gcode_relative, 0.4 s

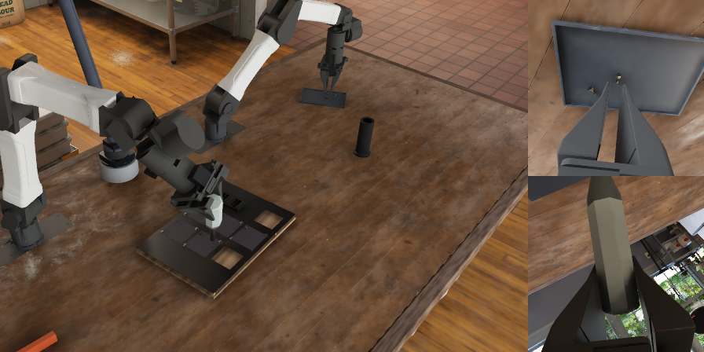R 450 -92 192, 50 48 -72, -24 88 42, 34. L 161 721 28, 0 2 -100, -91 -42 -1, 13. Camera 1034 -653 883, -51 62 -60, 75 66 4

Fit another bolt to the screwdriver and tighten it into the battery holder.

T1 G91 G1 X-0.1 Y0.0 Z-0.3 A0.0 B0.0 C0.0 S23.8
T2 G91 G1 X-1.0 Y2.4 Z0.1 A-1.4 B-0.1 C3.0 S13.3
